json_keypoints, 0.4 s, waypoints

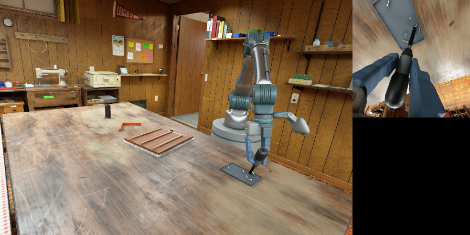R 484 400 866, 5 18 -98, -73 68 9, 30. Base. Camera 1193 682 1213, -64 -71 -28, -75 66 7
{"arm": {"points": [478.5, 378.1, 983.9, 502.6, 383.0, 863.8, 465.8, 416.9, 868.3]}, "base": [0.0, 0.0, 0.000]}

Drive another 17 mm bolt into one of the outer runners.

{"arm": {"points": [485.6, 365.5, 983.3, 508.7, 367.7, 863.7, 486.4, 402.4, 867.2]}, "base": [0.0, 0.3, 0.000]}
